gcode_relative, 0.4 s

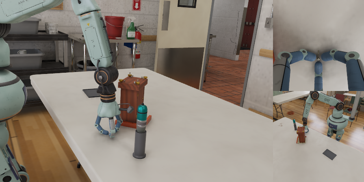R 376 -337 0, 7 -6 -100, -96 -29 -5, 14, tips 0 -15 132, 13 8 132, -13 7 132. Base. Camera -50 -1214 494, 50 81 -29, 86 -51 6

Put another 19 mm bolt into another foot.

G91 G1 X0.0 Y0.0 Z0.0 A0.0 B0.0 C0.0 S3.4
M100 (thumb) 0.0 6.7 0.4
M100 (index) -5.7 -3.3 0.6
M100 (middle) 6.4 -3.4 0.5
